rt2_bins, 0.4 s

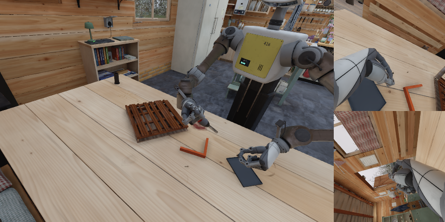R 747 211 345, -6 72 69, 81 44 -39, 0, tips 25 84 119, 26 83 97, 6 36 63, -12 33 60. L 584 327 110, 41 -74 -54, -77 -59 23, 0, tips 19 -45 122, 20 -56 123, 7 -48 69, -11 -46 61. Base. Camera 1104 475 605, -50 -65 -57, -83 55 9

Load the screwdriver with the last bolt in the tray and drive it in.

0 112 138 114 129 133 129 254 128 128 128 128 128 128 128 128 128 128 128 128 137 127 137 118 119 139 254 128 128 128 128 128 128 128 128 128 128 128 128 128 128 128
